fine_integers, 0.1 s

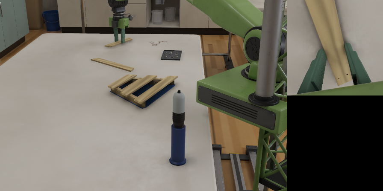R 1114 -157 768, 0 0 -100, -98 -20 0, 38. Base. Camera -662 1166 1381, 70 -59 -39, -65 -76 -2
111434,-15656,76789,24274,-19906,33,3804,0,0,0

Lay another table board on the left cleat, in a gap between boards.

110984,-15291,78159,23865,-20394,33,3222,1,-1,0
